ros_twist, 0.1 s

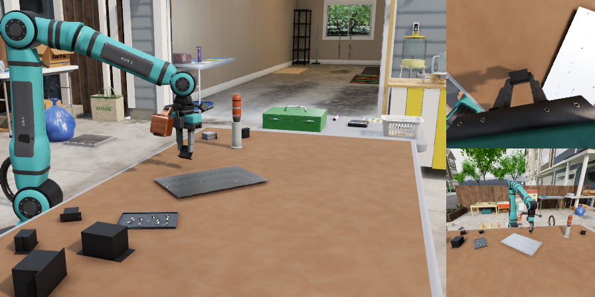R 580 123 75, 0 0 -100, 95 -31 0, 34. Camera 1116 -1372 475, -25 94 -25, 97 26 0

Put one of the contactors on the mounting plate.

twist: {linear: {x: 0.047, y: -0.122, z: -0.003}, angular: {x: 0.52, y: -0.25, z: -0.49}}
gripper: {position: 0.024}
